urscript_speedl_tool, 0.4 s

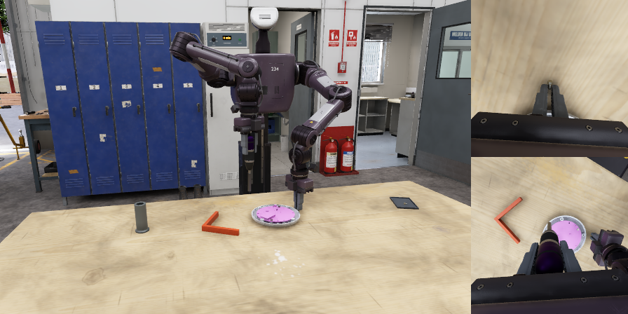R 47 258 1150, 0 100 0, 75 0 66, 34. L 240 499 1197, 0 100 1, 53 1 -85, 6. Base. Camera 1273, 0 24 97, 100 2 0

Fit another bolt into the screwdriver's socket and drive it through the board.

speedl(in_tool([0.000, 0.000, 0.000, 0.00, 0.00, 0.00]), a=5) # right
rq_move(255) # right
speedl(in_tool([0.002, 0.000, 0.003, 0.00, -0.02, 0.00]), a=5) # left
rq_move(255) # left
set_base([0.000, 0.000, 0.000])
